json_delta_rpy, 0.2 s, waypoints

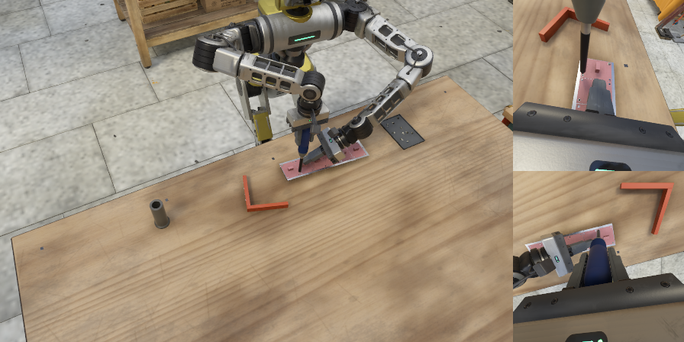R 453 -145 949, 0 0 -100, 0 -100 0, 32. L 426 -110 798, -7 -84 -54, -100 8 0, 0. Base. Camera 1167 -568 1876, -56 21 -80, 35 94 0

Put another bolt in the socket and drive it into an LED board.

{"right": {"position": {"x": 0.0, "y": 0.0, "z": -3.0}, "grip": 0.00}, "left": {"position": {"x": 0.0, "y": 0.0, "z": -3.0}, "rotation": {"roll": -0.1, "pitch": -0.1, "yaw": 0.0}}}
